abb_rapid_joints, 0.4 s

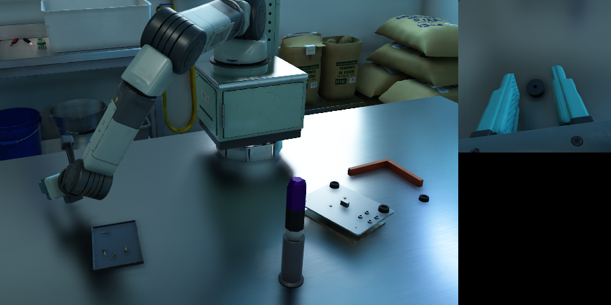R joints 39 82 -28 80 -43 53 -36, 97 -548 799, -83 -36 -42, -40 92 0, 38. Camera 1160 -483 1364, -84 30 -44, 34 94 -1
MoveAbsJ [38.9,82.3,-27.7,80.4,-43.1,52.7,-35.6], vmax, fine, tool0;
g_MoveTo 37.8;

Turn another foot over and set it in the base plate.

MoveAbsJ [40.5,85.0,-27.9,78.1,-43.3,51.8,-35.4], vmax, fine, tool0;
